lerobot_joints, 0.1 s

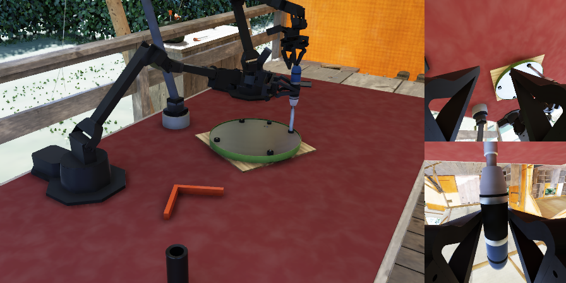R joints 73 45 63 -95 54 -72, 411 111 181, 94 32 -11, -32 95 0, 31. L joints 17 -25 124 17 70 64, 296 336 190, 12 -33 -94, 76 -58 30, 44. Camera 879 -1085 589, -50 75 -43, 83 55 0
{"right_j1.pos": 72.8, "right_j2.pos": 45.0, "right_j3.pos": 63.3, "right_j4.pos": -95.4, "right_j5.pos": 53.8, "right_j6.pos": -71.9, "right_grip.pos": 47, "left_j1.pos": 17.5, "left_j2.pos": -25.5, "left_j3.pos": 123.8, "left_j4.pos": 17.5, "left_j5.pos": 69.7, "left_j6.pos": 63.8, "left_grip.pos": 67}

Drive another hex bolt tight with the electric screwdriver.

{"right_j1.pos": 72.9, "right_j2.pos": 45.1, "right_j3.pos": 63.2, "right_j4.pos": -95.4, "right_j5.pos": 53.9, "right_j6.pos": -71.9, "right_grip.pos": 40, "left_j1.pos": 17.5, "left_j2.pos": -25.5, "left_j3.pos": 123.8, "left_j4.pos": 17.5, "left_j5.pos": 69.7, "left_j6.pos": 63.8, "left_grip.pos": 67}
